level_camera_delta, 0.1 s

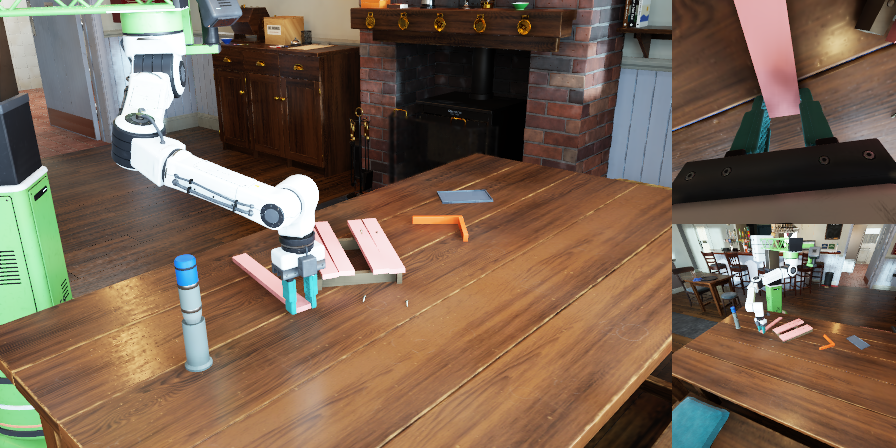R -89 609 1130, 0 100 0, 85 0 53, 34. Base. Camera 625, -1 36 93, 100 3 0

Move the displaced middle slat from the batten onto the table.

R500504499501500500466 B500500500
